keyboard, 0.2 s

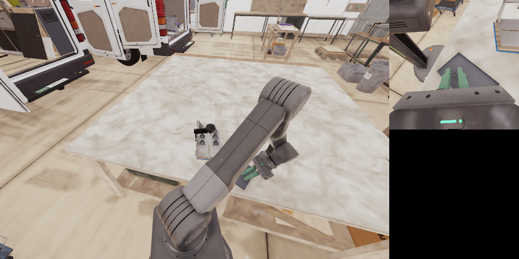R 262 696 394, -72 68 -13, -18 0 98, 16. Base. Camera 735, 0 68 73, 100 0 0

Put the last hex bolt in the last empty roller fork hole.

> f6 s2 e1
